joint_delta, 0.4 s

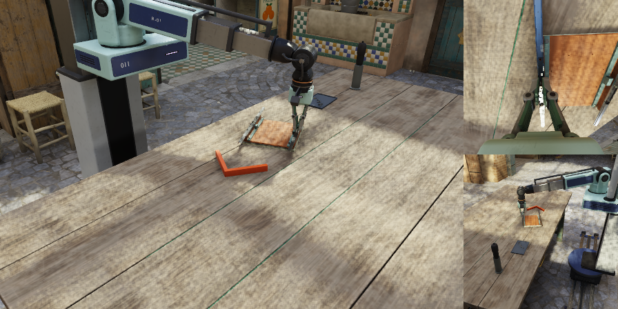R joints -22 80 105 105 -1 -80 -92, 658 247 62, 0 -1 -100, -91 -42 1, 5. Torso joints 680. Base. Camera 1292 -750 610, -60 63 -50, 73 68 0

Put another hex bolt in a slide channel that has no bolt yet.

R500497500500500503500501 B500500500
